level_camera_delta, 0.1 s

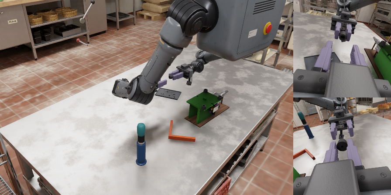R 159 697 1343, -79 2 -62, -62 1 79, 23. L 93 698 1291, 78 2 63, 63 -1 -78, 42. Base. Camera 1616, 1 53 85, 100 -1 0

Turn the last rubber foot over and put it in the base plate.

R492500491499499502477 L511499506502501499500
